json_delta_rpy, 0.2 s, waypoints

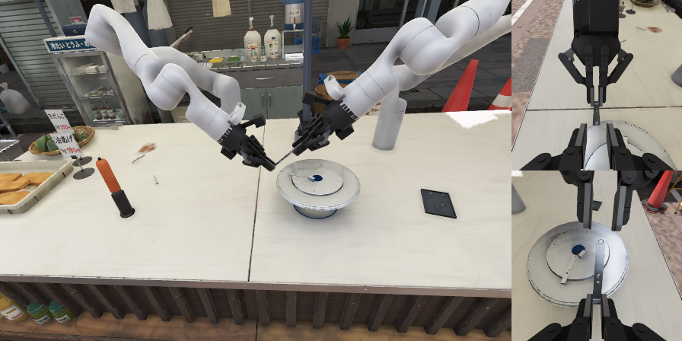R 470 -154 196, 0 70 -71, 100 1 0, 9. L 476 -61 253, -7 -71 -70, -100 4 5, 23. Camera 1041 -112 574, -81 -11 -58, -8 99 -8

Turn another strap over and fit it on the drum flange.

{"right": {"position": {"x": 0.0, "y": -0.1, "z": 0.0}, "grip": 0.00}, "left": {"position": {"x": -1.6, "y": -8.1, "z": -7.0}, "rotation": {"roll": -0.2, "pitch": -0.5, "yaw": 0.0}}}
